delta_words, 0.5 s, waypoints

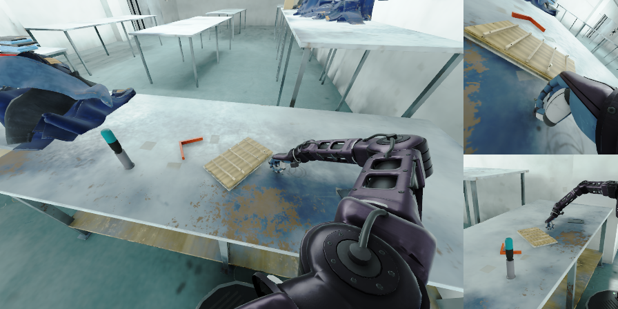R 196 574 475, -18 97 -15, -63 0 77, 0, tips 15 33 90, 16 44 91, 5 37 57, -8 35 51, -18 33 47. Base. Head -34 44. Camera 582, 0 70 71, 100 0 0

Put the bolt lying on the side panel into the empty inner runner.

R up 59t500501500i500498499m500500500r500500500l500500500 B500500500
